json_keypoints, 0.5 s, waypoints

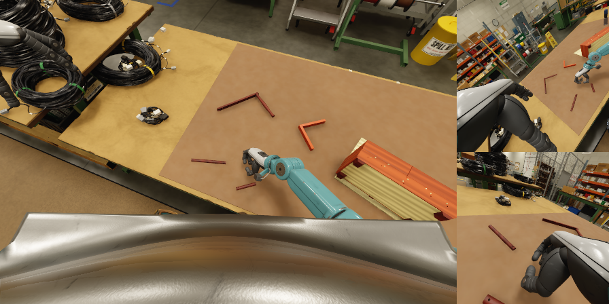R 398 -58 813, -11 40 -91, 97 26 0, 5, tips 18 32 104, 19 60 105, 6 43 72. L 370 361 1268, -8 -12 -99, -82 58 0, 96, tips 15 12 123, 21 -106 124, 4 -106 125. Base. Camera 85 1 1542, 46 1 -89, 2 -100 0
{"right": {"points": [410.8, -107.0, 922.2, 385.9, -61.7, 813.2, 410.1, -55.2, 813.2], "thumb": [17.5, 31.6, 104.4], "index": [18.6, 60.1, 105.1], "middle": [6.2, 43.3, 71.9]}, "left": {"points": [379.6, 374.6, 1386.8, 322.4, 394.2, 1268.0, 417.0, 327.1, 1268.0], "thumb": [15.2, 12.0, 123.1], "index": [21.2, -105.6, 124.2], "middle": [4.1, -106.2, 125.3]}, "base": [0.0, 0.0, 0.000]}

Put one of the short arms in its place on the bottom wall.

{"right": {"points": [409.5, -106.6, 921.6, 381.4, -62.2, 812.6, 412.2, -54.0, 812.6], "thumb": [17.1, 27.7, 106.4], "index": [16.9, 66.1, 107.3], "middle": [6.2, 43.4, 73.5]}, "left": {"points": [379.3, 374.6, 1386.8, 322.3, 394.1, 1267.9, 416.8, 326.9, 1268.1]}, "base": [0.0, -0.3, 0.000]}
